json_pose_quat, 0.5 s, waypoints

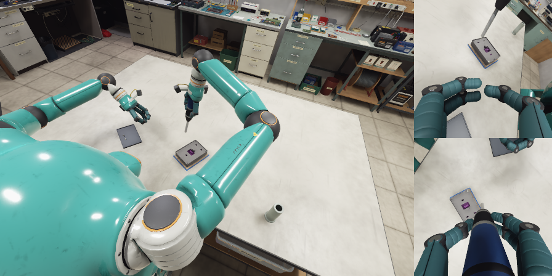R 521 -46 1012, 1 18 -98, 76 64 13, 27, tips 0 -23 145, 12 21 146, -12 21 146. L 463 148 912, -1 -75 -66, -85 -34 40, 3, tips 0 10 128, 12 -10 129, -12 -10 129. Base. Camera -33 -307 1530, 64 20 -74, 38 -92 8
{"right": {"position": [0.521, -0.046, 1.012], "rotation": [0.033, -0.417, -0.904, -0.087], "gripper": 0.027, "thumb": [0.000, -0.023, 0.145], "index": [0.012, 0.021, 0.146], "middle": [-0.012, 0.021, 0.146]}, "left": {"position": [0.463, 0.148, 0.912], "rotation": [0.362, 0.795, -0.446, 0.195], "gripper": 0.003, "thumb": [0.000, 0.010, 0.128], "index": [0.012, -0.010, 0.129], "middle": [-0.012, -0.010, 0.129]}, "base": [0.000, 0.000, 0.000]}

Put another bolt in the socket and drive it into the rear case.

{"right": {"position": [0.546, -0.063, 0.959], "rotation": [-0.004, -0.384, -0.923, -0.013], "gripper": 0.012, "thumb": [0.000, 0.008, 0.130], "index": [0.012, -0.002, 0.136], "middle": [-0.012, -0.004, 0.136]}, "left": {"position": [0.442, 0.224, 0.871], "rotation": [0.139, 0.687, -0.701, 0.128], "gripper": 0.005, "thumb": [0.000, 0.012, 0.130], "index": [0.012, -0.011, 0.131], "middle": [-0.012, -0.010, 0.130]}}
